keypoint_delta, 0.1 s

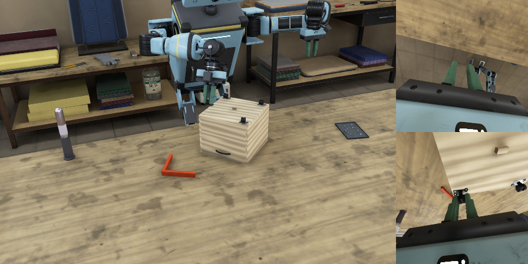R 13 636 1448, -15 92 -35, 91 -1 -42, 16. L 514 579 1828, -1 100 0, -95 -1 -31, 24. Base. Camera 1622, -2 47 88, 100 5 0

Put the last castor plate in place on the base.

R497508499513500492485500506 L500500500
